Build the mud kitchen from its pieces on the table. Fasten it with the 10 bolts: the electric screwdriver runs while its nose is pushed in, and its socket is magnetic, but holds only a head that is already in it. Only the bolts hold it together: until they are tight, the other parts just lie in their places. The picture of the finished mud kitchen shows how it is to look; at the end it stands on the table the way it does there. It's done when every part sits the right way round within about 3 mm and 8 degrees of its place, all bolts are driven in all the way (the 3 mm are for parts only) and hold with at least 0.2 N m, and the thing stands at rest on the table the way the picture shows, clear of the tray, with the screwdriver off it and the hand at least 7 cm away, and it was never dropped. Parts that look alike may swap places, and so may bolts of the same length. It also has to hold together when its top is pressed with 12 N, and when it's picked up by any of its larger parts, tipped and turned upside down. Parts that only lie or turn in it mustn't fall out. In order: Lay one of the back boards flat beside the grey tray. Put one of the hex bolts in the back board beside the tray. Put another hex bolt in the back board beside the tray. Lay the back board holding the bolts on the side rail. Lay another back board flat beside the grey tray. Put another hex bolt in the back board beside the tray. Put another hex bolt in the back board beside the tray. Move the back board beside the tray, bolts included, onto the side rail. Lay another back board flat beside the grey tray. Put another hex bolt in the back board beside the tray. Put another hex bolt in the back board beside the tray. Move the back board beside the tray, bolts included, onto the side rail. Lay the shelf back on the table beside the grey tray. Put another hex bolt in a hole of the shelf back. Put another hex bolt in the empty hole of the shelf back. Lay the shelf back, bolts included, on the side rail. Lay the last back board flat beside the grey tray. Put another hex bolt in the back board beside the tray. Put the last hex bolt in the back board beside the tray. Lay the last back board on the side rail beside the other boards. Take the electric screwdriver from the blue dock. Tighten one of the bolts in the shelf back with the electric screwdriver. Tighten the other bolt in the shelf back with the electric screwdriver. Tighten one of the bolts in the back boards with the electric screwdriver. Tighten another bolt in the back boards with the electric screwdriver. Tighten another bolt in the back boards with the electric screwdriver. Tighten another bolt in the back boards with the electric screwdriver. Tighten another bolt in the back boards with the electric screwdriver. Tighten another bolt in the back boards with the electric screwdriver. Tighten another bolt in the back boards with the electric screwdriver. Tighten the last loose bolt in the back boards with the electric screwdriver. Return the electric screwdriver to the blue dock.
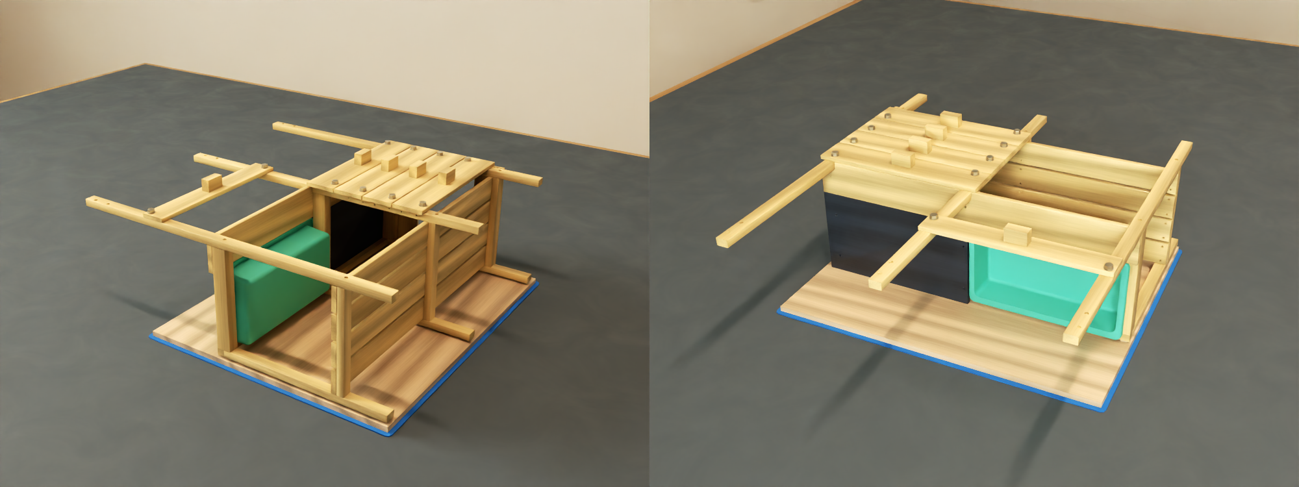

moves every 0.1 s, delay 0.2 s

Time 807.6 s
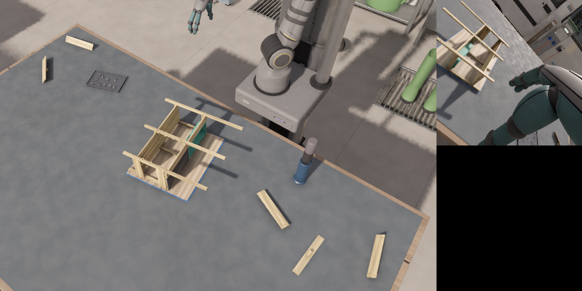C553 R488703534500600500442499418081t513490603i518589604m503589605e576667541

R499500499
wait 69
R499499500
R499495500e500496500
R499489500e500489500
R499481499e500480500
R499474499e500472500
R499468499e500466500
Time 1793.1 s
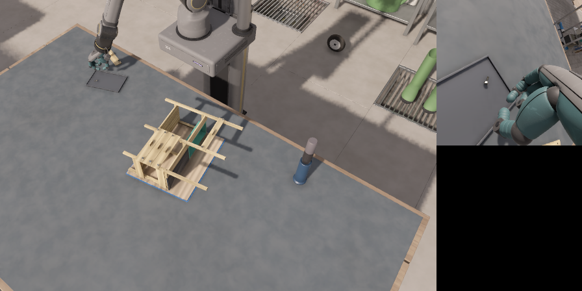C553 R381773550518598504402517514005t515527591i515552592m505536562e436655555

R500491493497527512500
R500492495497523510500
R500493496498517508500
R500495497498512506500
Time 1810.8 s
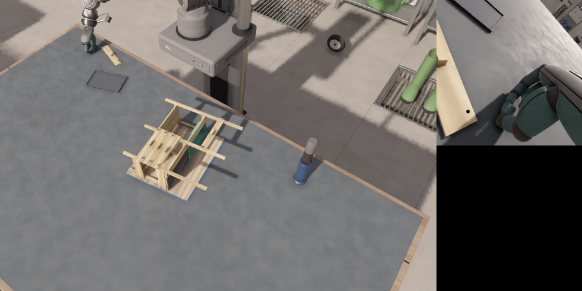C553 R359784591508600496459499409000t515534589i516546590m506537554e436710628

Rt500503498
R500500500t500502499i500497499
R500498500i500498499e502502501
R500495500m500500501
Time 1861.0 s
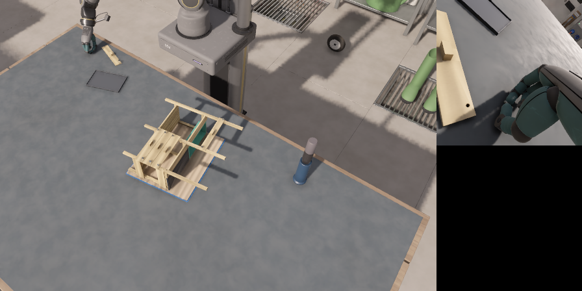C553 R359784591509600497468500405000t515532588i516546589m506537559e412688586

Rt500503500m500500497
R500500499
Ri500497500m500500498
Rt500504499m500501498
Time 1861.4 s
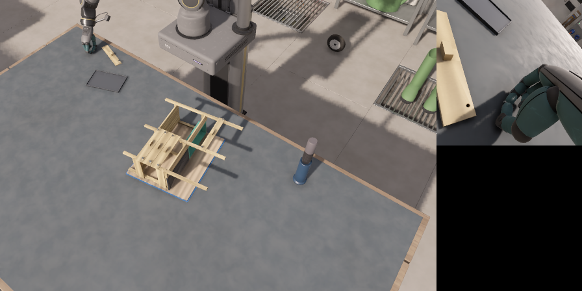C553 R359784591509600497468500405000t515533588i516545589m506537555e412688586

hold
Ri501496499
R500500500i500497499
R500497500t500503499
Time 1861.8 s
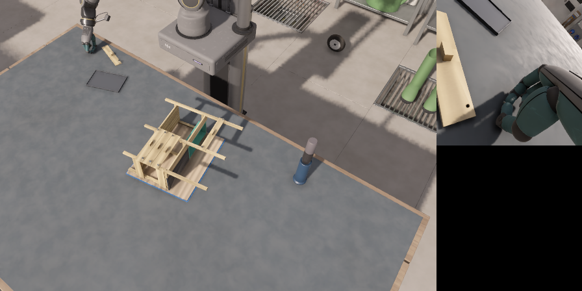C553 R359784591509600497468500405000t515534589i516545590m506538553e412688586

R500493500i500498499
R500490500t500502499
R500490500m500500501
hold
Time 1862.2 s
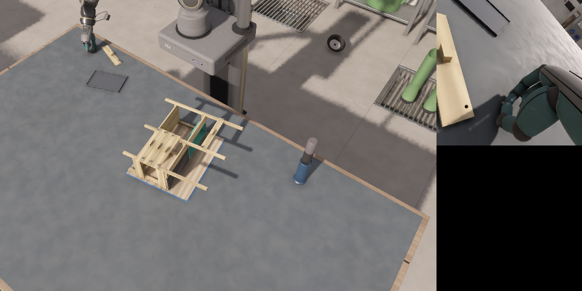C553 R359783591509600497468500405000t515534589i516545591m506538553e413688586

R500497499i500498499
Rm500500501
hold
hold
Rt500502500m500500501
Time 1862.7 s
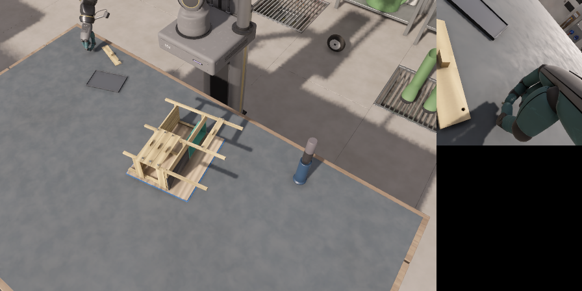C553 R359780591509600497468500405000t515534589i516545591m506538554e413686585

hold
hold
hold
R501499499500498502500t501502499
R502498499501495504500
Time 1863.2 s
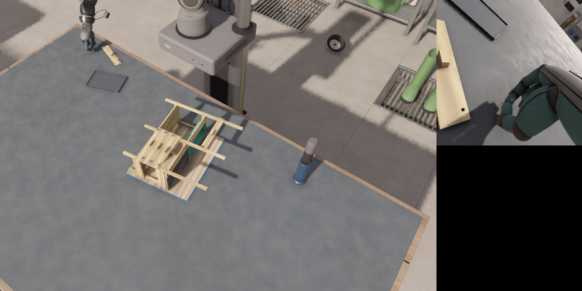C553 R359780591509600497468500405000t515534590i516545591m506538555e413686585

R504496500502491508500
R506494500503488511500
R507492501503485513500
R507492502503484513500
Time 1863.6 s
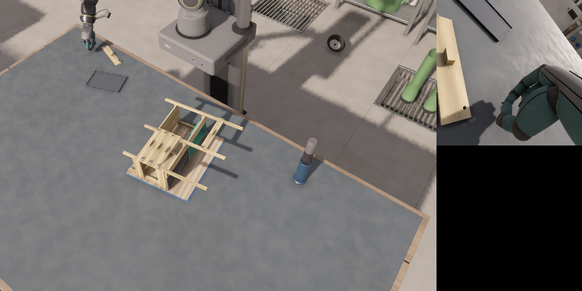C553 R360780591502600498475499403000t515534590i516545591m506538555e413684585

R507493502502484513500
R507493502501484513500
R508493501500484514500
R508492502500484514500
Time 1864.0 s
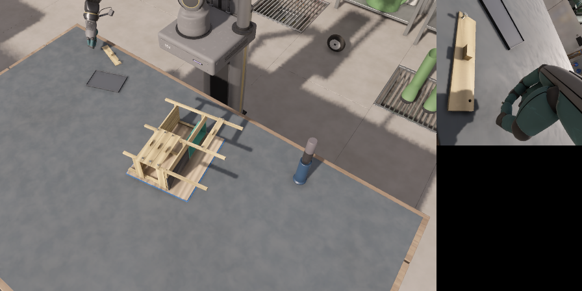C553 R362777592487599500493499400000t515534590i516545591m506538555e415678585

R508493502499485513500
R508493502499485513500
R508494502498484513500t500502499
R507493503497484514500
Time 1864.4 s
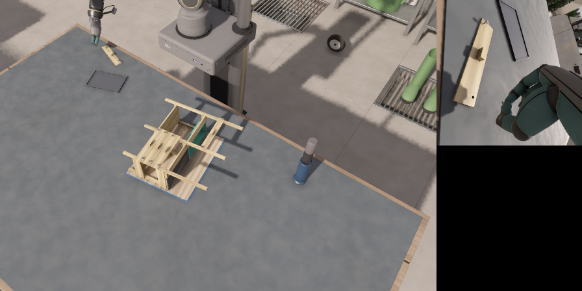C553 R364774592468595494515499401000t515534590i516545591m506538555e417674587

R506493503496484513500
R507494503495485513500
R507495502495484513500
R507496502494484513500
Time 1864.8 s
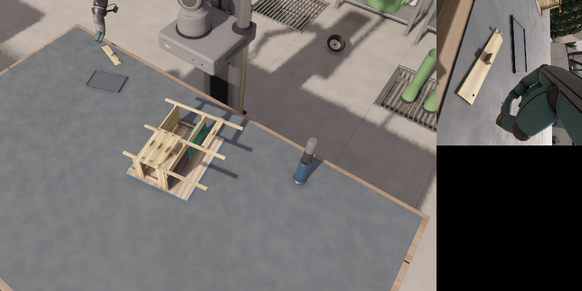C553 R366771593455587482535499406000t515534590i516545591m506538555e418673590

R506496503494484512500
R506497503493485511500
R504498502494488509500
R503498501495491507500
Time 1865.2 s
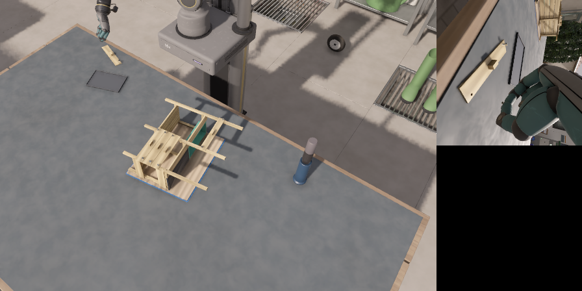C553 R368769594447579468551499414000t515534590i516545591m506538555e419674595

R501499500498495504500
hold
hold
R500500499500500500500
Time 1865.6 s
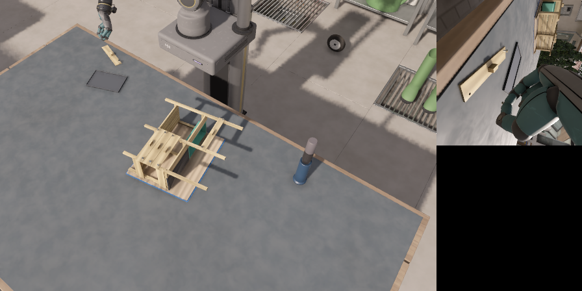C553 R370769594445571456562499421000t515534590i516545591m506538555e419677598

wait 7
R500501500
R500504500
R500510500
R500516501
R501520501
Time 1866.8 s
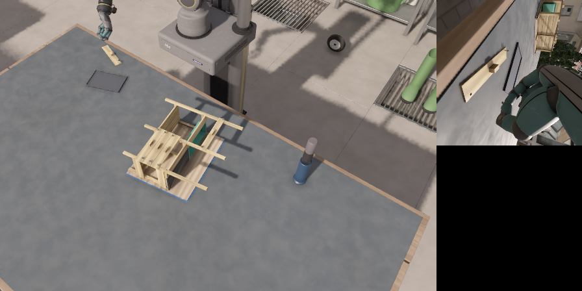C553 R370769594445571456562499421000t515534590i516545591m506538555e418678598

R502521501
R502518500
R501514500
R500509500
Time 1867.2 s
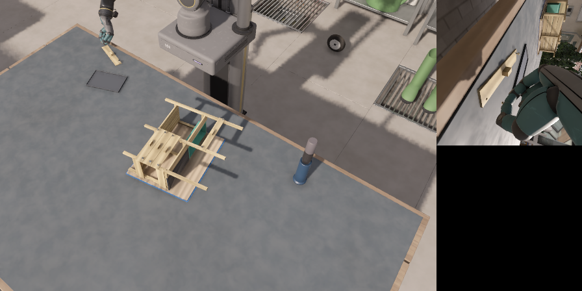C553 R370776595445571456562499422000t515534590i516545591m506538555e417683600

hold
hold
hold
hold
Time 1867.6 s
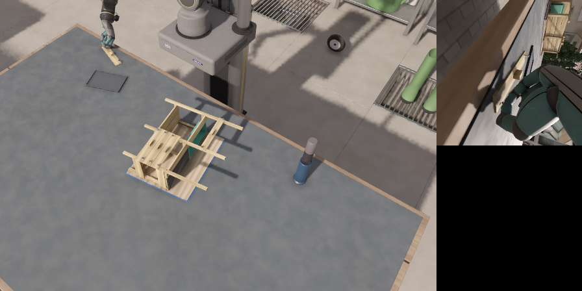C553 R370780595445571456562499422000t515534590i516545591m506538555e417686600

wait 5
R499499498
R498499497
R498500497
R499502498
hold
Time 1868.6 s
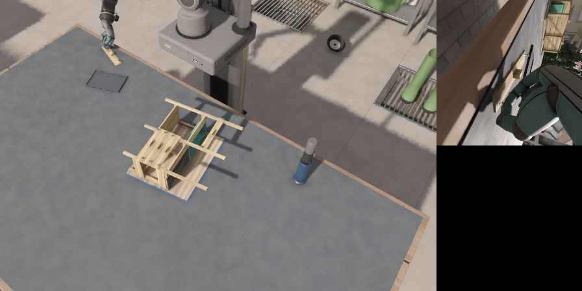C553 R370780594445571456562499421000t515534590i516545591m506538555e417686600

hold
R500500499
R500500498
hold
R499499498
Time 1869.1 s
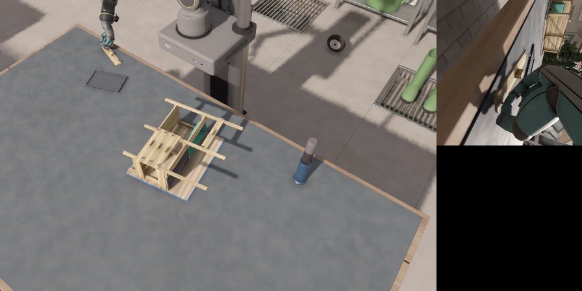C553 R370780594445571456562499421000t515534590i516545591m506538555e416687600

hold
R499500500
hold
R501500501
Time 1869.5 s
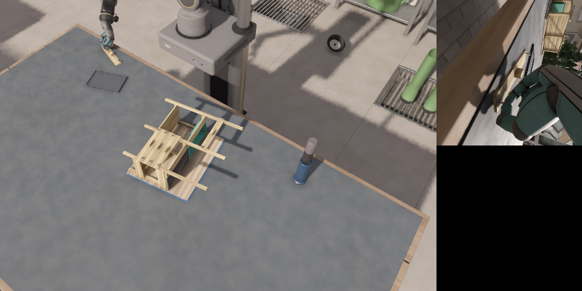C553 R369780594445571456562500421000t515534590i516545591m506538555e416687600

R501500501
hold
hold
hold
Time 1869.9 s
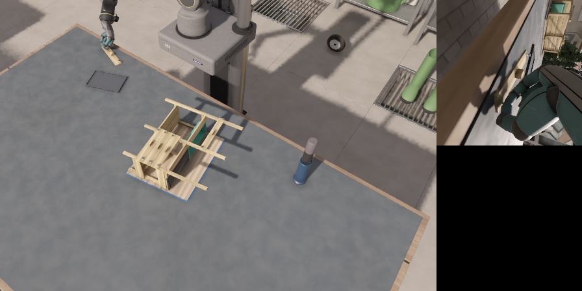C553 R370781594445571456562499421000t515534590i516545591m506538555e416687600

R499500499
R498500498
hold
hold
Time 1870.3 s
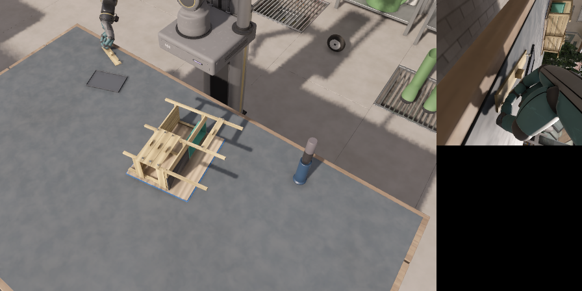C553 R370781594445571456562500421000t515534590i516545591m506538555e416687600

hold
hold
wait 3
R501499500
hold
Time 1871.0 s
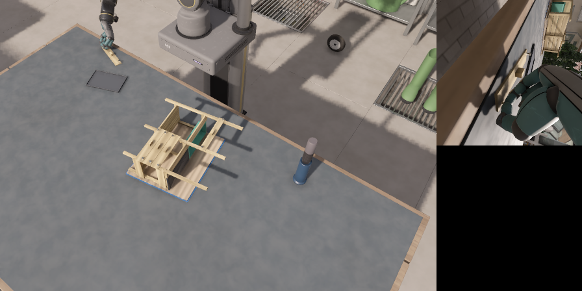C553 R369781594445571456562499421000t515534590i516545591m506538555e416687600

R501500500
R500501499
R500501498
R500500498497500504500
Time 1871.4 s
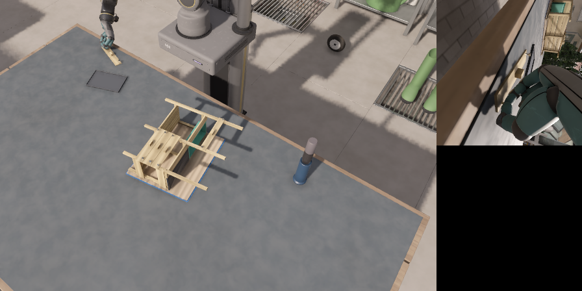C553 R370781594445571456562500421000t515534590i516545591m506538555e416687600

R501500499494500509500
R502500501491500512500
R502500502490500514500e508511520
R502500501489500514500
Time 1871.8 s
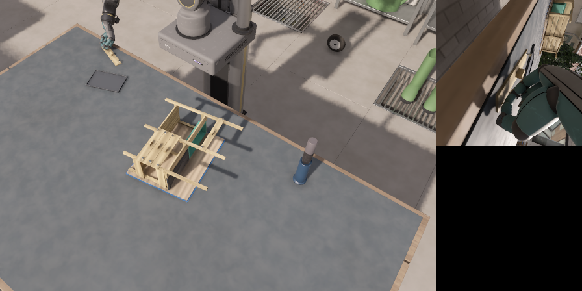C553 R370781594440565453562500421000t515534590i516545591m506538555e417688601

R501501501489500515500
R501501501489500514500
R501501501490500514500
R500500501492500511500
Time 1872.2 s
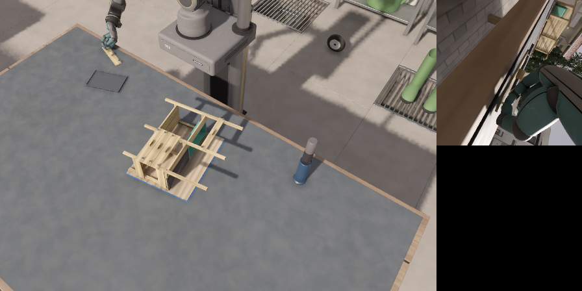C553 R370780594430546445562500422000t515534590i516545591m506538555e419692608

hold
hold
hold
hold
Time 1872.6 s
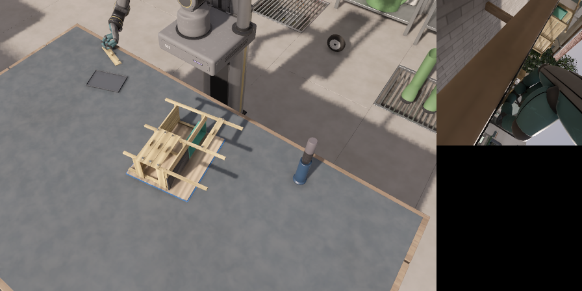C553 R370780595426532441562500422000t515534590i516545591m506538555e421698612

hold
R500500499
R501500499
Rt500501500i500499500
Rt500499500i500501500
hold
Rt500498500i500502500
Rt500497500i500503500m500499502
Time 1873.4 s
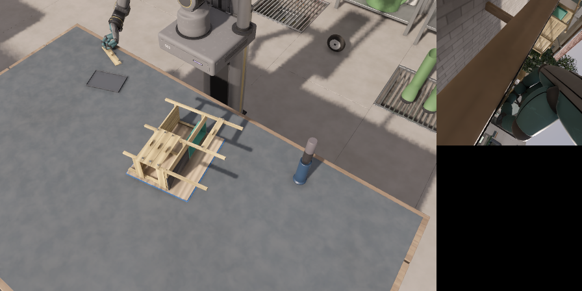C553 R370780595426532441562500422000t515534590i516545591m506538555e421698612

Rt500497500m500499504
Rt500497500i500502500m499500505
Ri499502501m499500505
hold
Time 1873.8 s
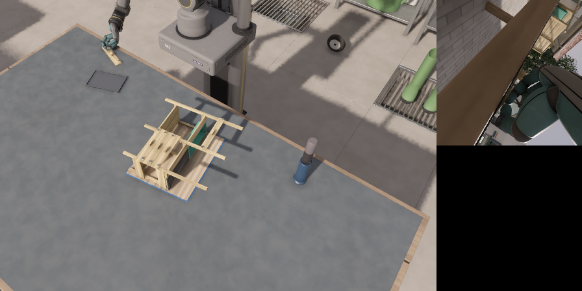C553 R370780595426532441562500422000t515532590i516548591m506537557e421698612

Rm500500502
Rt500496501i500503500
hold
hold
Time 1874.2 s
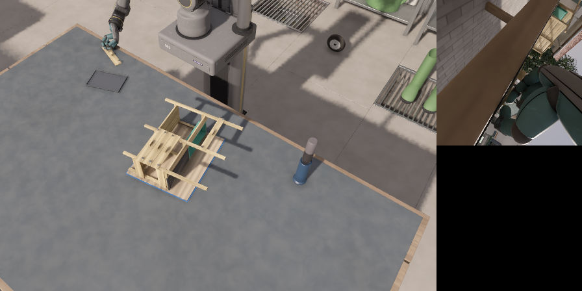C553 R370780595426532441562500422001t515530590i515550592m505537562e421698612

hold
R500499500499500501500
R501496501498500502500
R502494502497500503500
R503493502497500504500
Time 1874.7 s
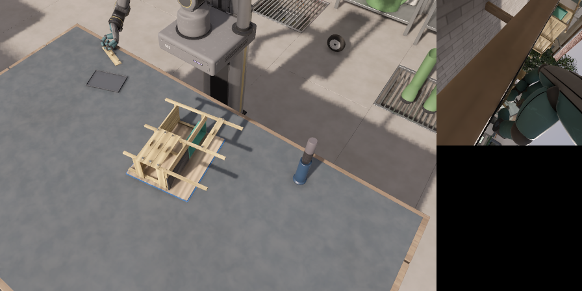C553 R370780595426532441562500422006t515526591i515552592m505537562e421698612

R502492502501500500500
R500488500506500493500
R498485498510500487500
R497485497512500484500
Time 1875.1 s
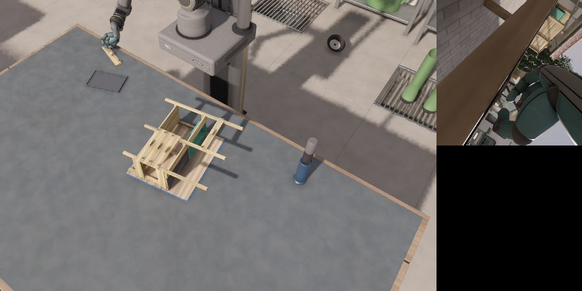C553 R371778596425528440562500422006t515526591i515552592m505537562e422698613

R497485497512500483500
R496485496512500484500
R496484496512500484500
R497485496513500484500
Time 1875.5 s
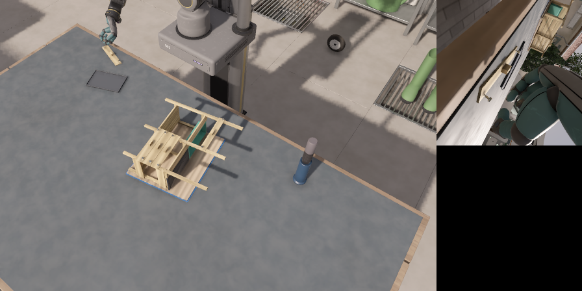C553 R370773595432549446562500421006t515526591i515552592m505537562e420686607

R498489497510500487500
R499494498
hold
hold
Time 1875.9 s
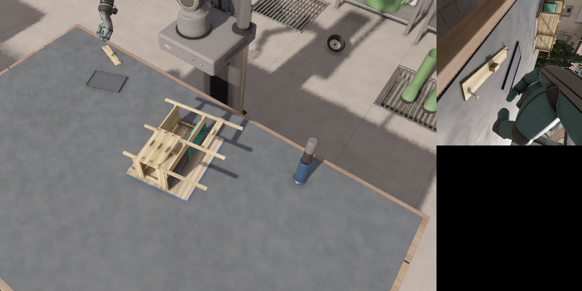C553 R370768594443569455562500421006t515526591i515552592m505537562e419677599

hold
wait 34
R500499499501500499500t500499500i500501500
R499498498502500497500
R498497496504500494500t499498500i499503500
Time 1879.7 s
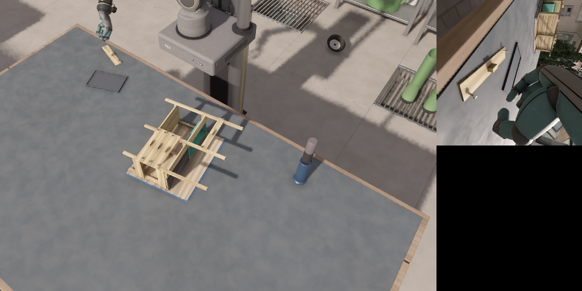C553 R370768594444570456562500421006t515526591i515552592m505537562e419677599

R497494494506500491500i499502500
R496492493508500488500t499497500i499503500
R495490492510500486500t500498500
R495490491511500485500t500497500i500502500
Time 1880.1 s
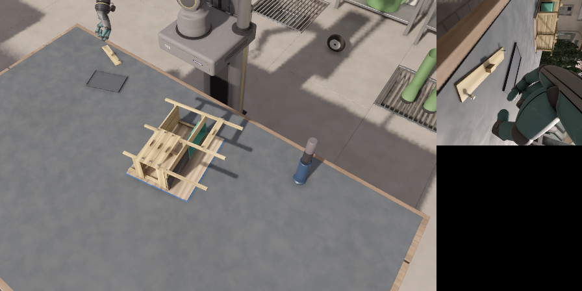C553 R369767593449576459562499421009t514525591i515555592m505537562e419676596

R496490490511500484500
R498490489511500484500t500497500i500502500
R499490488511501485500t500498500
R500490487511501485500t500498500i500502500
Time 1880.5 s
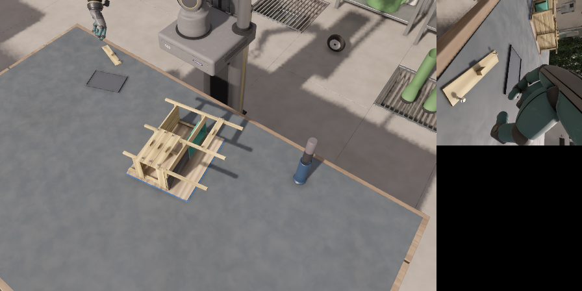C553 R368764591464588470562498421013t514522591i514557592m505537562e418674589

R501490486511502485500
R503491487511502485500
R504491487511502486500
R504491488510501487500
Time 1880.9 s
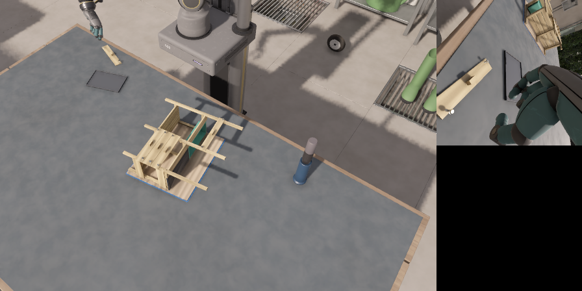C553 R369761586482597484560498420016t514519591i514559592m505537562e417673582

R503493489508501490500
R502496492505501493500
hold
R500499498501500498500
